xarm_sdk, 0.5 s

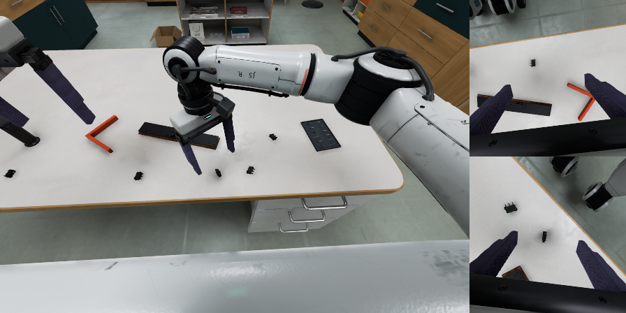R 418 39 112, -14 -10 -99, -60 80 0, 105. L 430 357 269, 0 0 -100, 0 100 0, 128. Base. Camera 141 -4 529, 56 -3 -83, -5 -100 0
right.set_servo_cartesian([418.3, 38.6, 111.9, 179.9, -9.8, -143.2])
right.set_gripper_position(696)
left.set_servo_cartesian([430.3, 357.1, 269.0, 180.0, 0.1, -180.0])
left.set_gripper_position(850)
base.move(0.0, 0.0, 0.0)

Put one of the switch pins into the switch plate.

right.set_servo_cartesian([418.1, 39.0, 62.5, 179.9, -9.9, -143.2])
right.set_gripper_position(139)
